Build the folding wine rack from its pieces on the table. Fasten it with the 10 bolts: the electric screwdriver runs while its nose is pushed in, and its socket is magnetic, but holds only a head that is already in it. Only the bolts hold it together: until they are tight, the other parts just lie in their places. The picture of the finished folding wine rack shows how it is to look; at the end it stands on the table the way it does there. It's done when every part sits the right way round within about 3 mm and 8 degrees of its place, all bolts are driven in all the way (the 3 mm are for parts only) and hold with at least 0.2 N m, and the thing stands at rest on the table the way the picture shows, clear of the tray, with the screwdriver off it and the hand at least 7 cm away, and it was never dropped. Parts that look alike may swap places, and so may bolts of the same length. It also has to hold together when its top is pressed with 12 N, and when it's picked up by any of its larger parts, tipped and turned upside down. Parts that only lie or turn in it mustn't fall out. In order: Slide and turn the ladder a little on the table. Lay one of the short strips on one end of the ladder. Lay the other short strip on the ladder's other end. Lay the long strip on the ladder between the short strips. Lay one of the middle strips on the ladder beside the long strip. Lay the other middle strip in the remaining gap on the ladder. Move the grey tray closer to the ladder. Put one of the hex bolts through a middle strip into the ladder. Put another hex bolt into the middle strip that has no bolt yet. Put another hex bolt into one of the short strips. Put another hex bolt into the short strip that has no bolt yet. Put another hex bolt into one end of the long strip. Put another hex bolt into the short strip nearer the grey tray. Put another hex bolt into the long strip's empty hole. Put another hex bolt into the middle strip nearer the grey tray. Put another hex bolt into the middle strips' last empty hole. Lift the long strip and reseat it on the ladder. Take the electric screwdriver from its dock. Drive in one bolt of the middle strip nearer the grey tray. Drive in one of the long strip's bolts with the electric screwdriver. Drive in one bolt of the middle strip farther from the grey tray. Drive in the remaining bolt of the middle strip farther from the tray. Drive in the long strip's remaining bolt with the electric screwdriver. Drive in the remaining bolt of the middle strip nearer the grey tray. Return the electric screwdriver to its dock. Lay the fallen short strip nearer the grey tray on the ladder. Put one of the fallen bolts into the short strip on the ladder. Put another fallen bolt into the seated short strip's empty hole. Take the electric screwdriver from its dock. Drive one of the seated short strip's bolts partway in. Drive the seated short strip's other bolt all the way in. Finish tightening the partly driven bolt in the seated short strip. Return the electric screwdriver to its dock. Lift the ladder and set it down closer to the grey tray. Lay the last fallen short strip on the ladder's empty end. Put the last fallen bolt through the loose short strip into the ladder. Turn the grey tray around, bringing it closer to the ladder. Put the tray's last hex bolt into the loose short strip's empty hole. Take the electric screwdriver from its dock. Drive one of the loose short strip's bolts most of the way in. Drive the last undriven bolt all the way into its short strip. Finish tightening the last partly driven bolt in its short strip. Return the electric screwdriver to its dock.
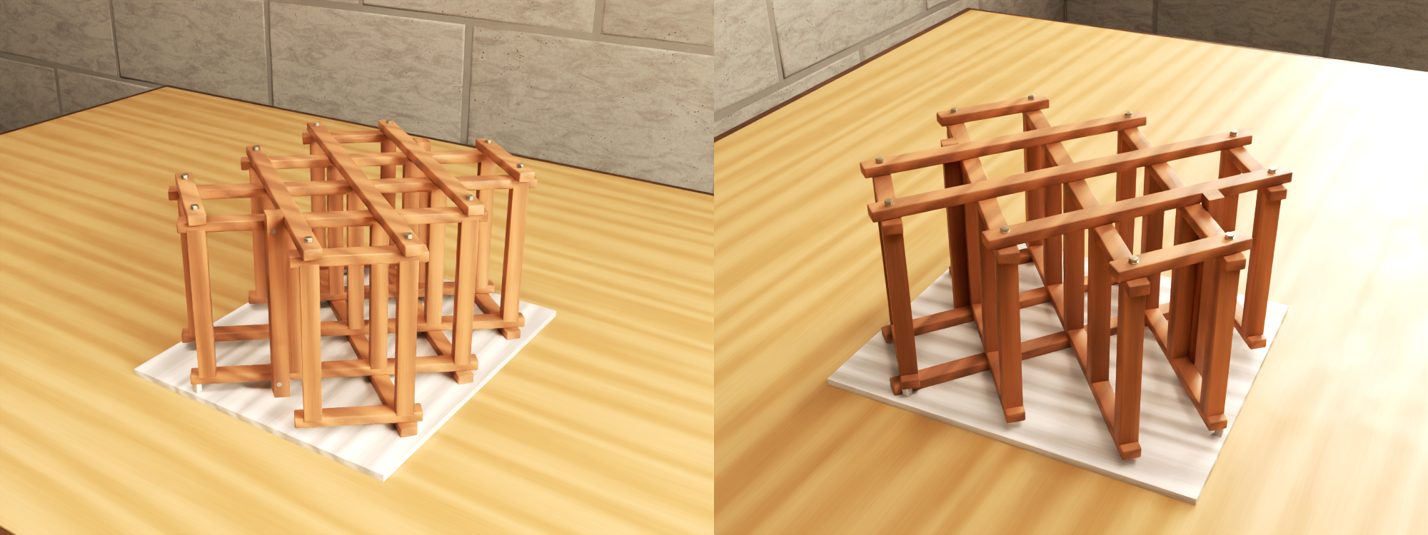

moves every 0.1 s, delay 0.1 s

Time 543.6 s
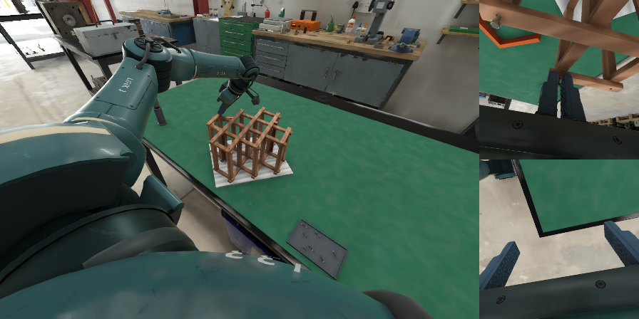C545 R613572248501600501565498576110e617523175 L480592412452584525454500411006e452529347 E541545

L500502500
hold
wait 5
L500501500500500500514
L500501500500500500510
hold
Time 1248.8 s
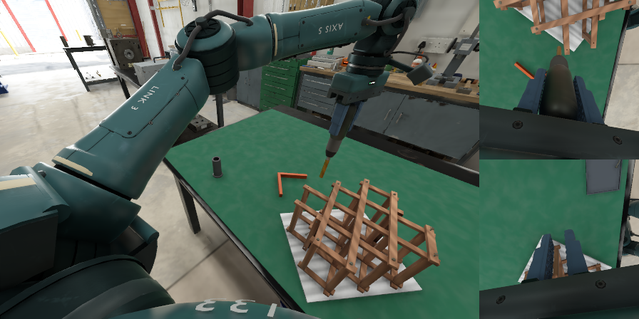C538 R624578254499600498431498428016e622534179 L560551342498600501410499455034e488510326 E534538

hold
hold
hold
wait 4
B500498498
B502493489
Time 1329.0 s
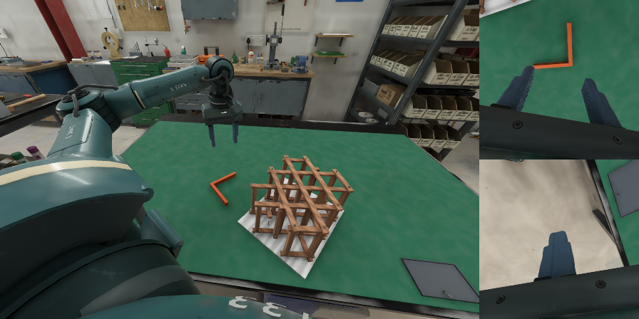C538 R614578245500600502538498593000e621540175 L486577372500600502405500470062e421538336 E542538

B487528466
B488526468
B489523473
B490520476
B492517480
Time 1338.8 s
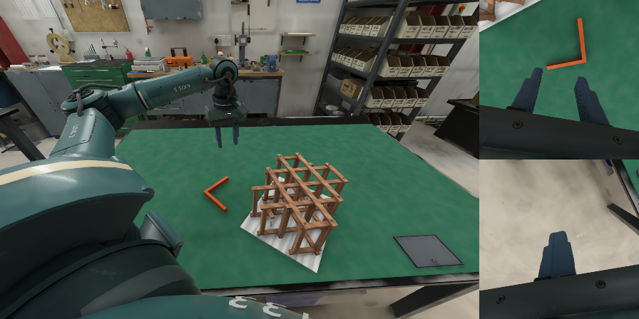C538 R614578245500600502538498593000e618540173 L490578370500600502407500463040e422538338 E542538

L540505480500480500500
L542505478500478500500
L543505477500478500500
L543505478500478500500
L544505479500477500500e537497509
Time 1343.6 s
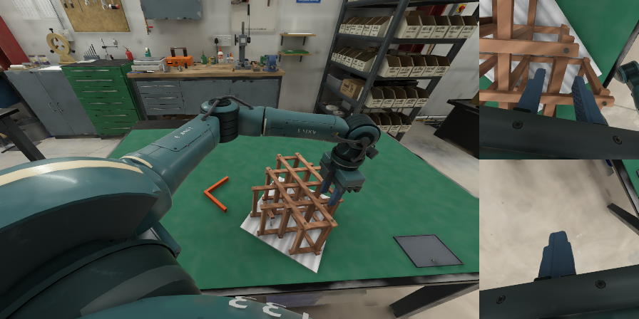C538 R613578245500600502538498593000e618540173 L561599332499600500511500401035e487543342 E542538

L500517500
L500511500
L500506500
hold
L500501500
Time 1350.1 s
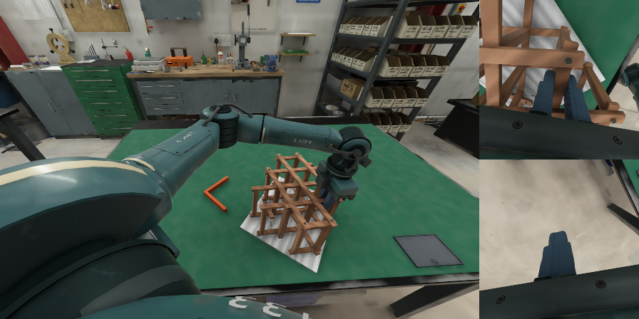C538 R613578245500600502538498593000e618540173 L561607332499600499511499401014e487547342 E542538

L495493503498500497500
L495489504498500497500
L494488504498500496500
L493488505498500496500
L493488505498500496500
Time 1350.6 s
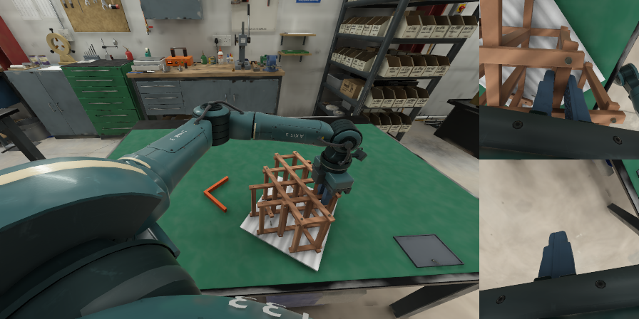C538 R613578245500600502538498593000e618540173 L559603334505600495510495401014e481547344 E542538

L493488505497500495500
L492488506497500495500
L491487506497500495500
L491487507497499495500
L490487507496500494500
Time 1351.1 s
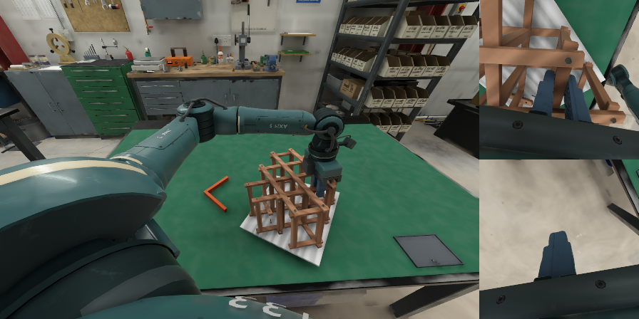C538 R613578245500600502538498593000e618540173 L555598337514598489510488401014e472546346 E542538

L489487507496500494500
L488487508496500494500
L488487508496500494500
L487487508496500494500
L487487508496500493500
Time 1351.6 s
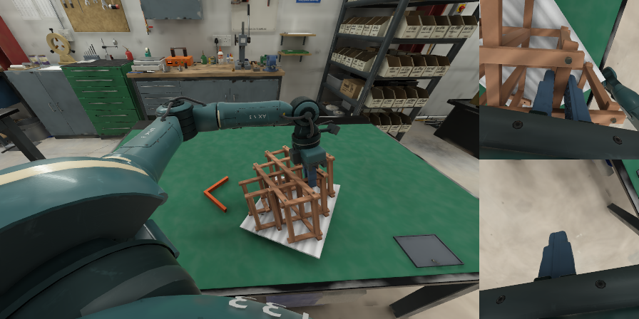C538 R613578245500600502538498593000e618540173 L549592340526595482508479403014e460546347 E542538

L487488509496499493500
L487488509496499494500
L486489509496499494500
L486490509496500494500
L486491509496500494500
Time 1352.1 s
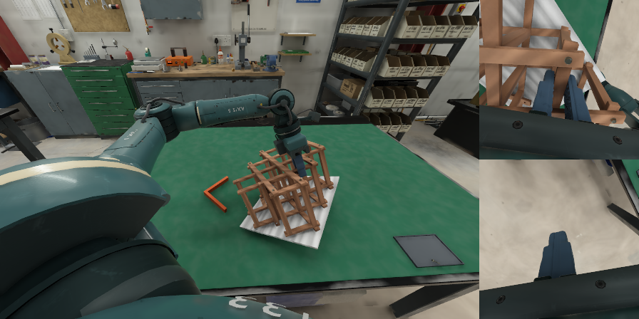C538 R613578245500600502538498593000e618540173 L543587345538589474505470405014e448547346 E542538

L487492509496500494500
L487492509496499494500
L487493509497499495500
L488494508497499495500
L488494508497500495500
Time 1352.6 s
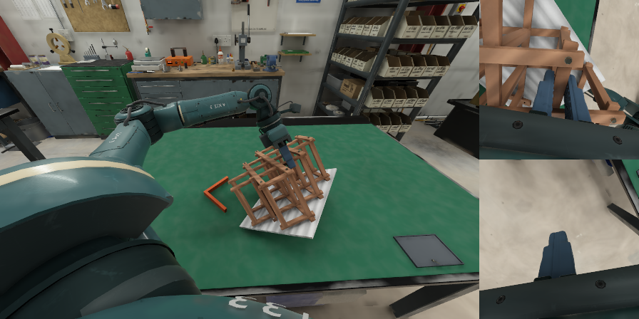C538 R613578245500600502538498593000e618540173 L536583349547582468501463407014e438548344 E542538

L489495507497500496500
L490495507498499496500
L491496506498499497500
L491496506498500497500
L492497505498500497500
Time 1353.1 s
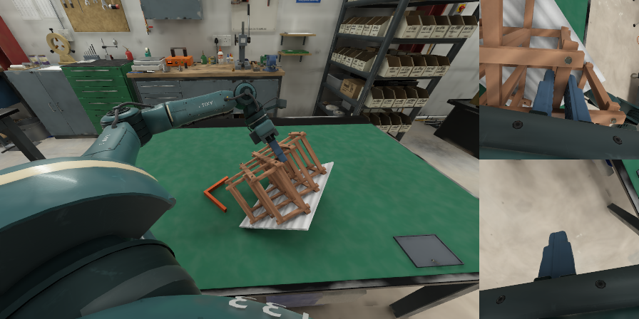C538 R613578245500600502538498593000e618540173 L531581353554576463497458409014e432549342 E542538

L494497504498499498500
L495498503499499499500
L496498502499499499500
L497498502
L498499501
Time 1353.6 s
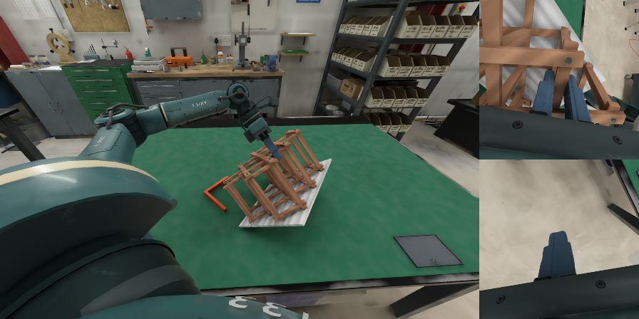C538 R613578245500600502538498593000e618540173 L527580355557572461495455411014e430549341 E542538

hold
hold
hold
hold
hold
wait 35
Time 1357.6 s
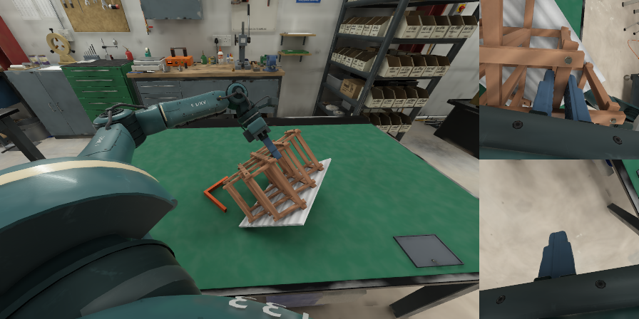C538 R613578245500600502538498593000e618540173 L527580355558571460495455411014e429549341 E542538

hold
hold
hold
hold
hold
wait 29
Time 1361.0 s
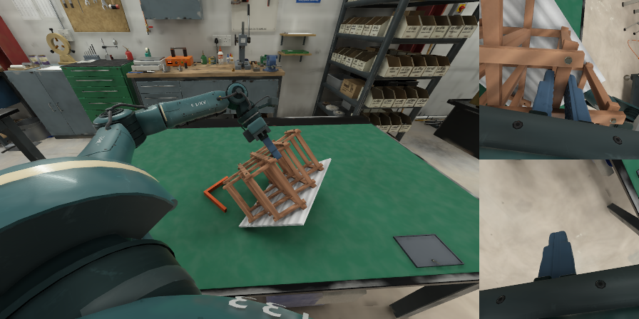C538 R613578245500600502538498593000e618540173 L527580355558571460495455411014e429549341 E542538

hold
hold
hold
hold
hold
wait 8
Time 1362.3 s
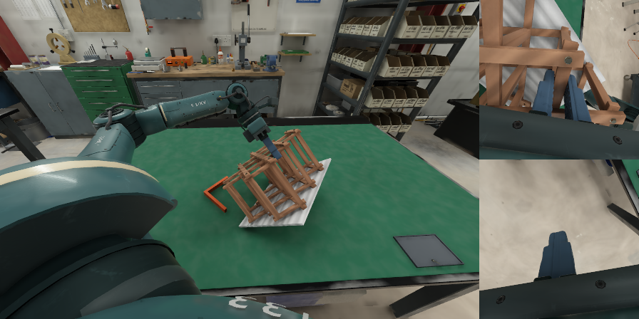C538 R613578245500600502538498593000e618540173 L527580355558571460495455411014e429549341 E542538

hold
hold
hold
hold
hold
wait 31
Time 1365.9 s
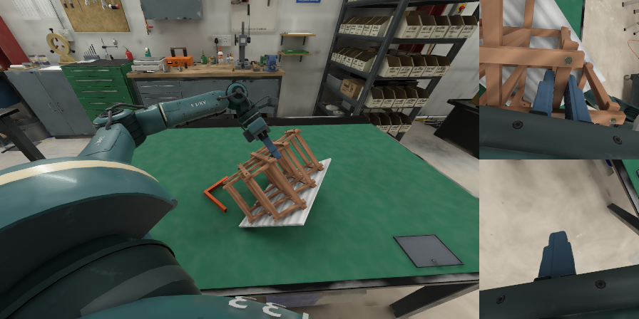C538 R613578245500600502538498593000e618540173 L527580355558571461495455411014e429549341 E542538

hold
hold
hold
hold
hold
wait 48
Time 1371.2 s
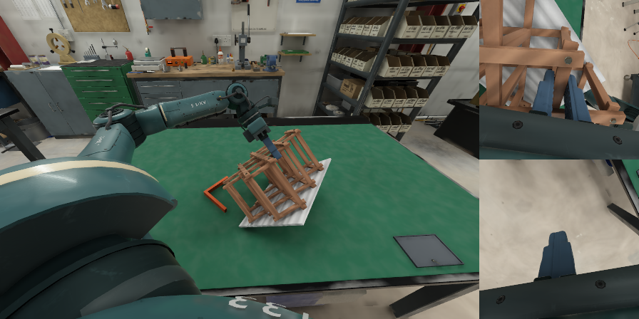C538 R613578245500600502538498593000e618540173 L527580355558571461495455411014e429549341 E542538

hold
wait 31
L498499500500500500500
L498498499
L498498498500501499500
L498497496501502499500
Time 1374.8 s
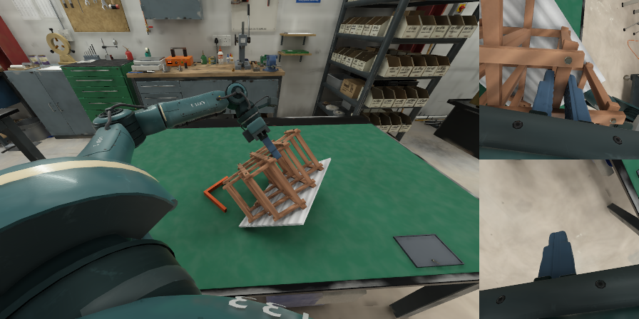C538 R613578245500600502538498593000e618540173 L527580355558571461495455411014e429549341 E542538

L497496495501503498500
L496496494501503498500
L496495493501503497500
L496495492502504497500
L496495492502505496500
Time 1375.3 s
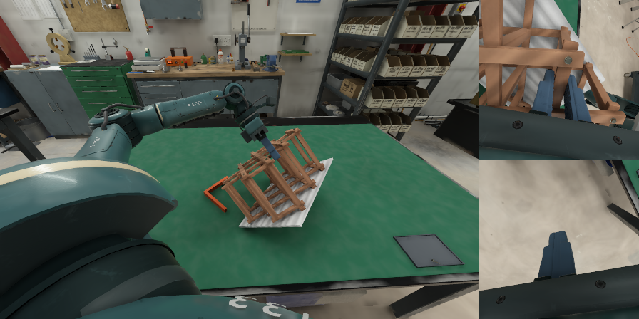C538 R613578245500600502538498593000e618540173 L526579353559570459490456411014e427549340 E542538

L495494492502505496500
L495494492502505496500
L495493491502505496500
L494493492502504495500
L494493492502504494500
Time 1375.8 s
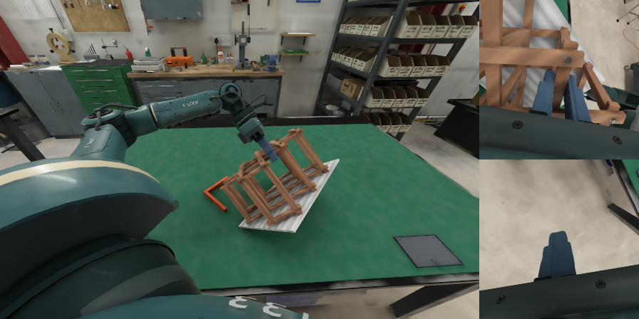C538 R613578245500600502538498593000e618540173 L524577349559568456480459411014e424548339 E542538

L494492492502505494500
L494493492502505494500
L494493492502504494500
L494494493503504495500
L493494493503504495500
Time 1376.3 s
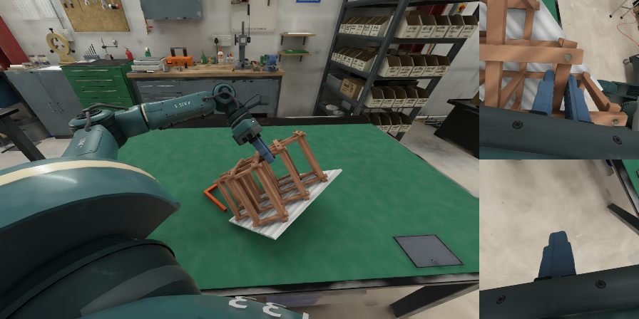C538 R613578245500600502538498593000e618540173 L520575345561564453469464412014e420547336 E542538

L493495494502504495500
L494495495502503495500
L495496496502503496500
L495496496502502496500
L495496496501502496500
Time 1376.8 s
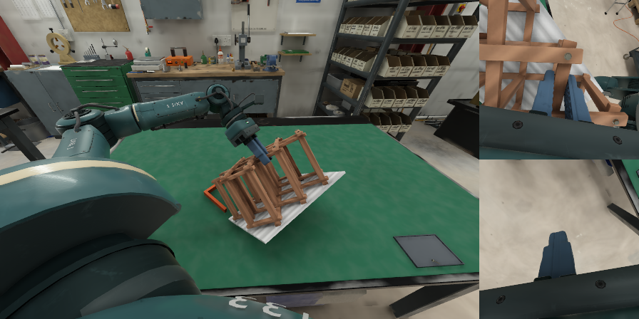C538 R613578245500600502538498593000e618540173 L517574342562562451461469413014e416546334 E542538

L496496497501502497500
L498496498501502497500
L499497499
L499497499
L499498499501500498500
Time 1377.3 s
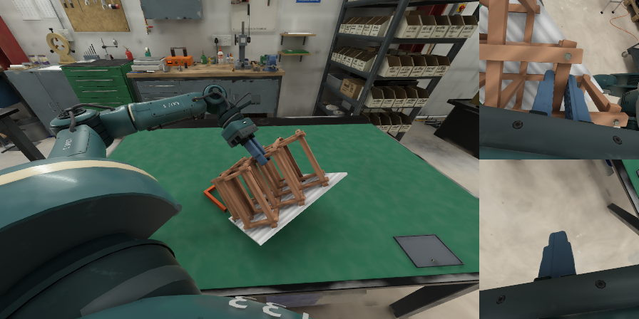C538 R613578245500600502538498593000e618540173 L516573341562560449458472414014e415546333 E542538

hold
hold
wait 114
L500497500
L501496500
L503496501501499499500
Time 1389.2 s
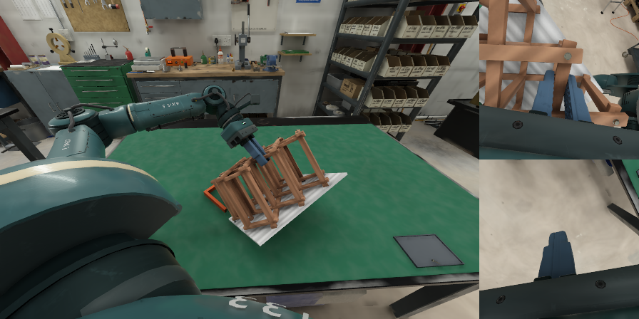C538 R613578245500600502538498593000e618540173 L515573340562560450457472414014e414546333 E542538

L505497501501498499500
L507497501500497499500
L508497500500497499500
L510498501500497499500
L511498501500496499500
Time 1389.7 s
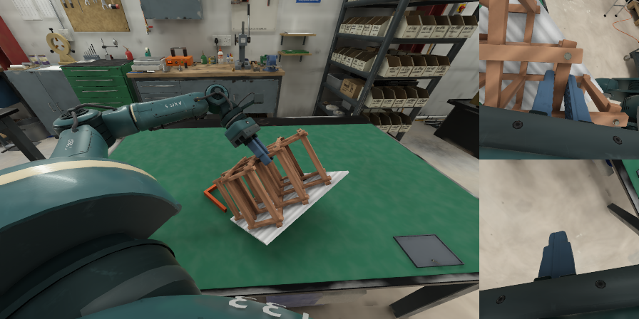C538 R613578245500600502538498593000e618540173 L518572341563561452461471412014e416546334 E542538

L511498502500495499500
L512498502501495500500
L513498502500495500500
L514498503500495500500
L515499503500494500500e509499505
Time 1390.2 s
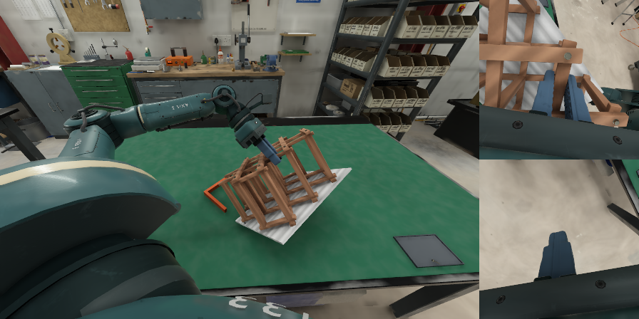C538 R613578245500600502538498593000e618540173 L525573342566562457470469410014e419547336 E542538

L515499503500493500500
L515499503500493500500
L515499503500493500500
L515498504500493501500
L515499503500493501500
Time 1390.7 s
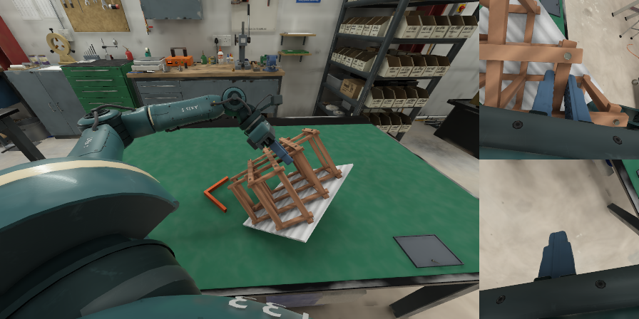C538 R613579245500600502538498593000e618540173 L532574343569563464481467407014e424548339 E542538

L515499504499493500500
L514500504499494500500
L513499505500493500500
L513499504500493501500
L512499504500494500500
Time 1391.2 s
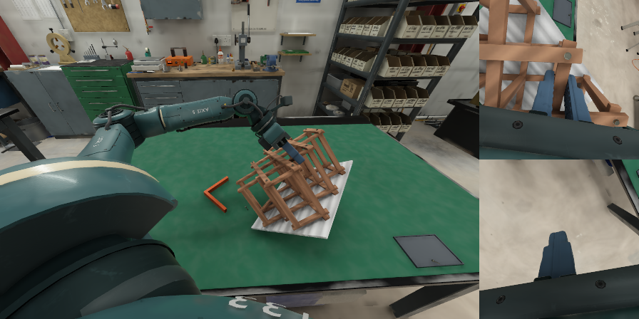C538 R613579245500600502538498593000e618540173 L540575345571564472494465407014e429549341 E542538

L511500503500494500500
L511500504500493500500
L510499503499494501500
L509499503499495501500
L508500503500495501500
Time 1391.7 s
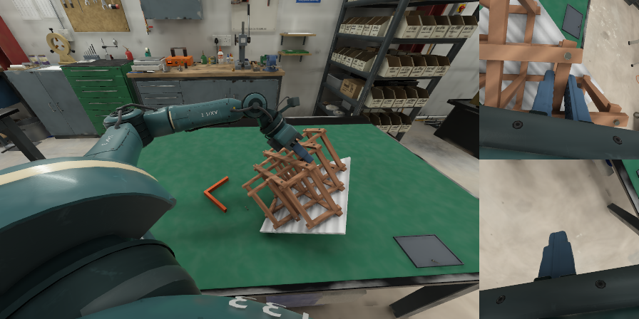C538 R613579245500600502538498593000e618540173 L547576347573566480509463408014e434549343 E542538

L507500503501496500500
L506499502500496500500
L505498502500497500500
L504499501500497500500
L503499502501498500500
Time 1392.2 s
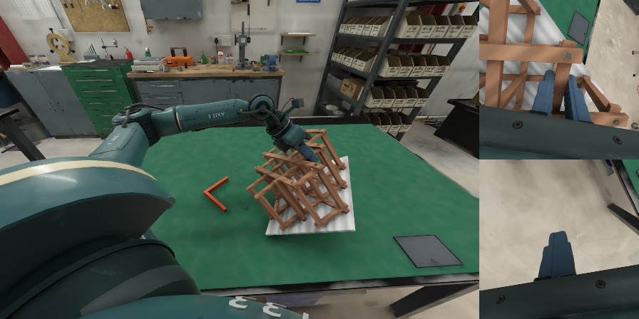C538 R613579245500600502538498593000e618540173 L551577348573567485517461409014e438549344 E542538

L502499501501498500500
L501498501
hold
L500498500500500500500
hold
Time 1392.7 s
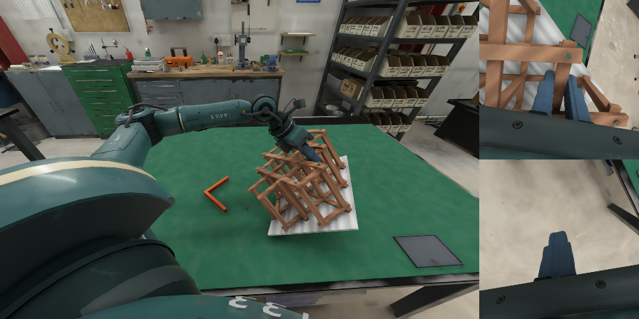C538 R613579245500600502538498593000e618540173 L553578349573567487520462410014e439549344 E542538

hold
hold
hold
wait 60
L499498500
L499499500
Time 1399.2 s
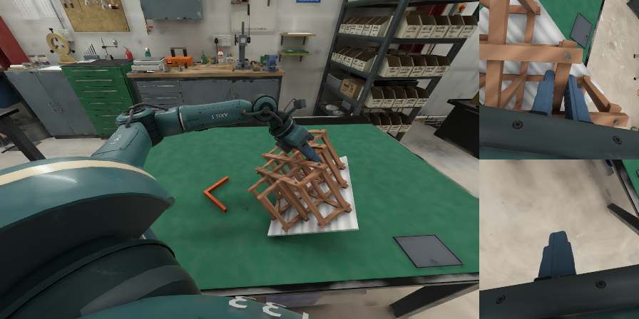C538 R613579245500600502538498593000e618540173 L553578349572568487520461410014e439549344 E542538

L499500500
L499501499
L499502499
L498503498501500499500
L498502499e497498500
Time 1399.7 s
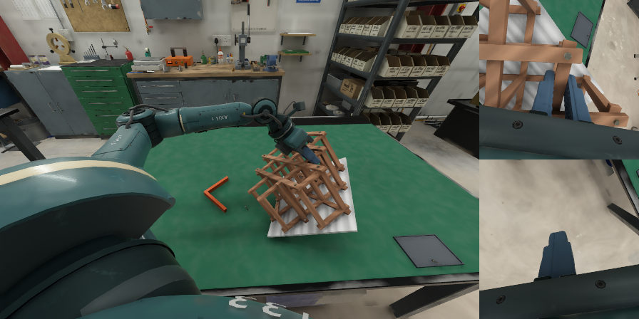C538 R613579245500600502538498593000e618540173 L553580349572568487520461410014e439550344 E542538

L499501499
L499500500
hold
L499499499
L500499499
L501500498501500500500
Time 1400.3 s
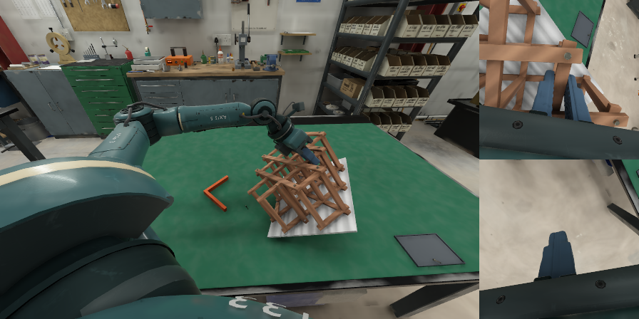C538 R613577245500600502538498593000e618539173 L552580349573567487520461410014e438548344 E542538

L502500498501500501500
L503501498502500502500
L504501498502500502500
L505501497502500502500
L506502497502500503500
